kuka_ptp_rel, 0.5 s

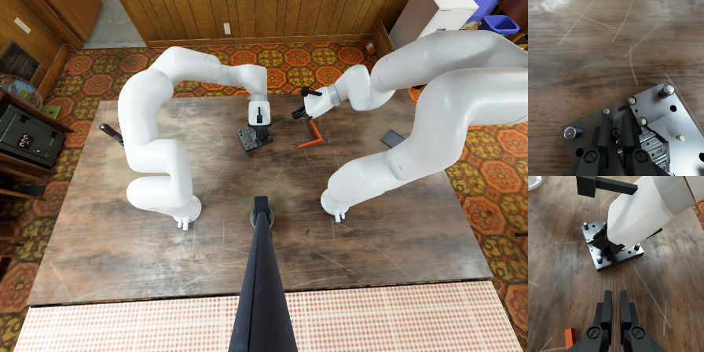R joints 12 -3 -13 144 61 60 47, 431 -182 150, 0 77 -64, 100 0 0, 8. L joints 2 55 44 86 -8 85 -135, 402 -9 51, -69 1 -73, 2 100 0, 12. Camera -104 -3 782, 36 -2 -93, -5 -100 0

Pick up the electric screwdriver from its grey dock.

R: GRIP(9.0)
L: PTP_REL {A1 -1.88, A2 -2.80, A3 0.94, A4 2.26, A5 0.83, A6 0.15, A7 0.14}
L: GRIP(52.1)
